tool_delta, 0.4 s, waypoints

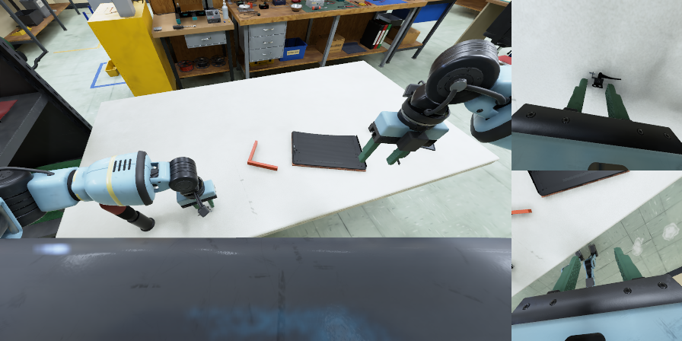R 308 340 267, 0 100 0, 99 0 -10, 59. L -181 584 239, 4 100 0, -95 4 -32, 33. Base. Head 0 56. Camera 1362, 0 83 56, 100 0 0

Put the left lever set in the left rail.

R500500500500500500500 L500500500500500500494 B500500500
